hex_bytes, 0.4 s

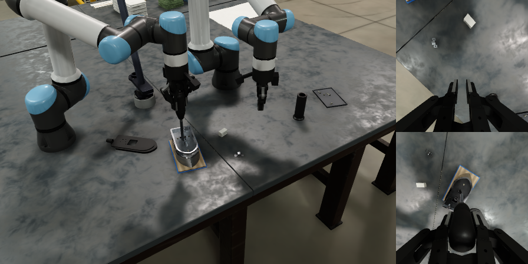R -96 626 963, -2 100 0, -72 -1 -70, 35. L 196 693 1035, 0 100 0, 10 0 100, 16. Camera 865, -3 62 78, 100 5 0

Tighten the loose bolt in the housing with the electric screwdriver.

98786382C800800800FFF7FF800800800800800D00
